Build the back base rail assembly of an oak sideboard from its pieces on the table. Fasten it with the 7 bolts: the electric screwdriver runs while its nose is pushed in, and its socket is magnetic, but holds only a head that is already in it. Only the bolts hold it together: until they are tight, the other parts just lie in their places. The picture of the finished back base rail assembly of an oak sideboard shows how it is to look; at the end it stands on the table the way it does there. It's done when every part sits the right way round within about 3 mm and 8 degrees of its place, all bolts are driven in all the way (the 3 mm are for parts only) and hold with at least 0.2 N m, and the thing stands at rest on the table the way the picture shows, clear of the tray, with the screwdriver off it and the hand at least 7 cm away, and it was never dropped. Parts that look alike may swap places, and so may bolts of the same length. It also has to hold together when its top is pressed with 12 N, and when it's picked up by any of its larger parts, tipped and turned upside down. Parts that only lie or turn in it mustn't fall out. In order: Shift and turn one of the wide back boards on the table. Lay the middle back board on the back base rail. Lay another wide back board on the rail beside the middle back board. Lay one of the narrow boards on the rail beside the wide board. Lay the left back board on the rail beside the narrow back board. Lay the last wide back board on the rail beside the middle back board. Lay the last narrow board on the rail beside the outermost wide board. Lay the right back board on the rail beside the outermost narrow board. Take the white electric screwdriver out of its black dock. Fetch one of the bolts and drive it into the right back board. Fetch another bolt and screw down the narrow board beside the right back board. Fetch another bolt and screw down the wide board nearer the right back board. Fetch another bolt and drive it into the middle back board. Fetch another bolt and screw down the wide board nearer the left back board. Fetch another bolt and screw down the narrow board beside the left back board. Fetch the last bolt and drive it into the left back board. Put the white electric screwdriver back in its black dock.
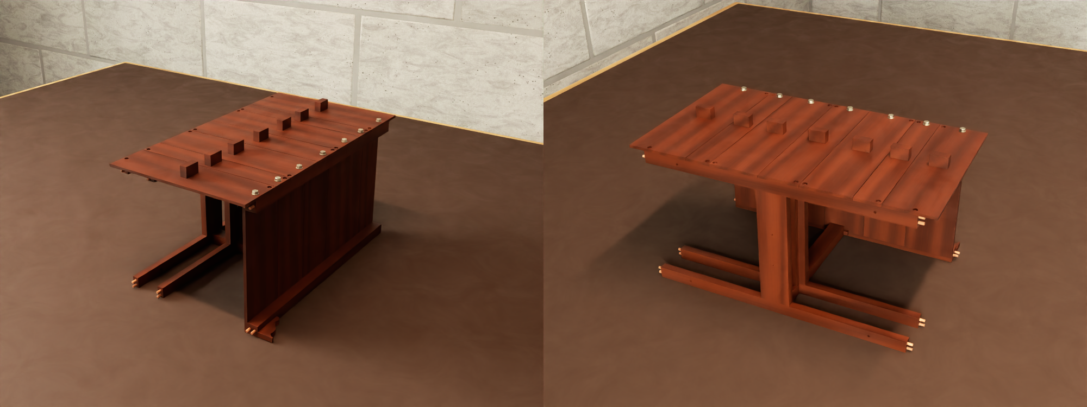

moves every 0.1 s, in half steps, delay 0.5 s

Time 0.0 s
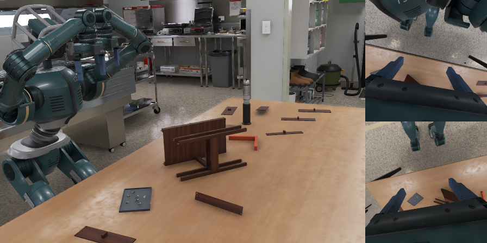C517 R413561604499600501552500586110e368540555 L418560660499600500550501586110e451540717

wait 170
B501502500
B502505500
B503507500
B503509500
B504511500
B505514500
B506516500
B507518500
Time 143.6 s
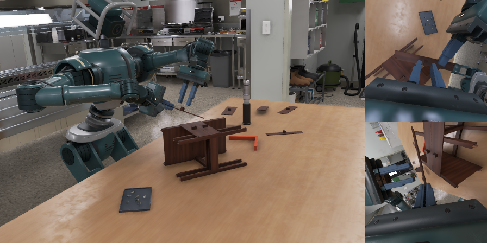C517 R488588581559546566462588473002e382561533 L498584577462588471415478548024e517549667

L500498500500500500476
hold
hold
L500500500
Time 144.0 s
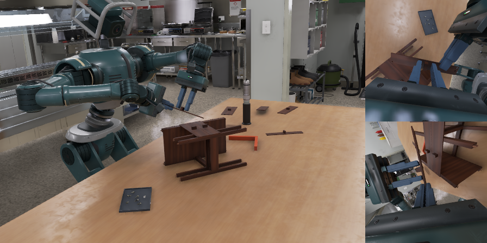C517 R488588581559546566462588473002e382561533 L496589576462588471415479548024e517552666

R500500500
hold
hold
hold
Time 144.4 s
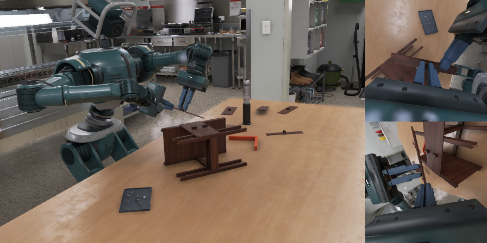C517 R488588582559546566462588472002e382561533 L496589576462588471415479548008e517552666

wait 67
R500500500500500500515
hold
hold
hold
hold
R496494493 L504492502
R487486484 L508484504
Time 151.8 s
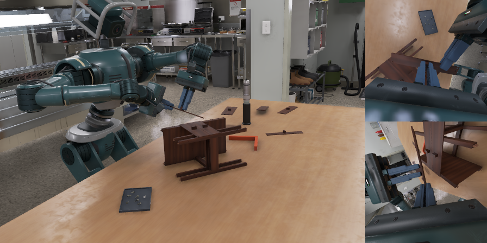C517 R488588582559546566462588472007e382561533 L496589576462588471415479548007e517552666

R472478473 L512486507501510490500
R456476467 L512496507502524477500
R431482476 L505520504506542465500
R412490494 L501544502511556455500
R426504504 L497556499512560453500
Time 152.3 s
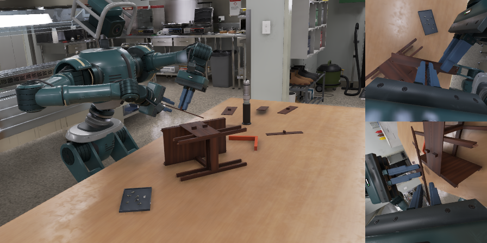C517 R487588581559546566462588472017e381561533 L496588576461588471415479548007e517551666

R454516506 L496554501514556460500
R479518504 L497550499513544470500
R494514502 L497544499512532478500
R500508500 L498532501507518488500
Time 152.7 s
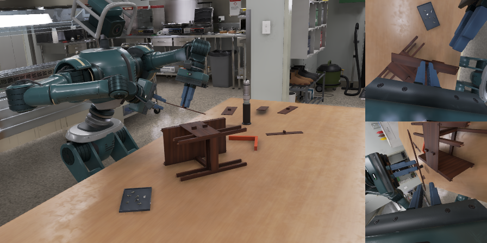C517 R478583575559546566462588472017e371561535 L498588577471593479422490562007e514548663

L498520501
L498510501
hold
L500500500
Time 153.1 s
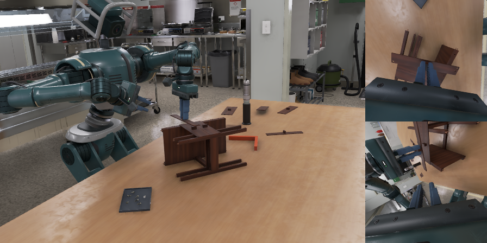C517 R467585576559546566462588473017e359563539 L497600578495600496452501588007e507548654

hold
hold
hold
hold
